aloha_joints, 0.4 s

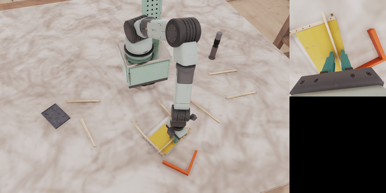R joints -15 56 -13 105 29 23 51, 466 13 44, 0 0 -100, 94 34 0, 22. Camera 901 -280 1010, -59 19 -78, 30 95 0
[-0.270, 0.979, -0.231, 1.827, 0.512, 0.396, 0.888, 0.23]

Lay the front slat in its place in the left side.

[-0.279, 0.955, -0.242, 1.840, 0.509, 0.406, 0.894, 0.23]
